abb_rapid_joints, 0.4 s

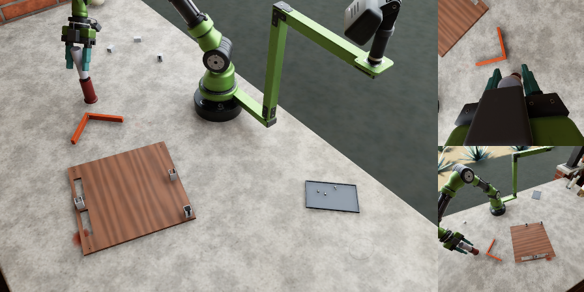R joints 48 29 -10 92 19 84 -140, 353 -295 159, 44 37 -82, 64 -77 0, 45. Camera 659 857 970, -41 -54 -74, -79 61 0
MoveAbsJ [48.3,29.5,-9.9,91.8,18.5,83.8,-139.9], vmax, fine, tool0;
g_MoveTo 45.1;

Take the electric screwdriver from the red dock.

MoveAbsJ [48.3,29.1,-9.9,91.5,18.1,84.3,-139.7], vmax, fine, tool0;
g_MoveTo 29.1;
